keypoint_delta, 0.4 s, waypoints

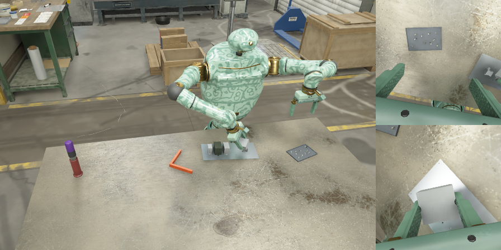R 311 1003 1196, 51 86 9, -40 33 -86, 53. L 595 811 1217, 0 100 0, -98 0 -21, 110. Base. Camera 1090, 1 59 80, 100 -1 0

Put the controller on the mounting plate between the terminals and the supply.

R500495523436539486482501494 L500500500
